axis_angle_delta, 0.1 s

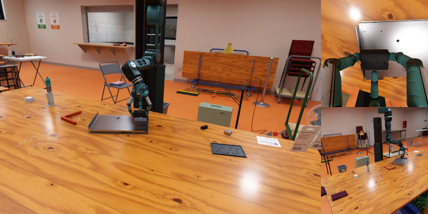R 342 -102 93, 1 1 -100, -63 -78 -1, 61, tips 0 -45 152, 39 22 152, -23 13 149. Base. Camera 1385 -189 494, -92 18 -34, 17 98 5

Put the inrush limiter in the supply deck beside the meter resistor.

position: -2.3 -4.2 -0.2; rotation: -0.42 0.51 0.75 1.5; gripper: 4.6; thumb: 0.0 1.3 -0.3; index: -1.7 -1.0 -0.4; middle: 0.0 0.0 0.0
base: 0.0 0.0 0.0
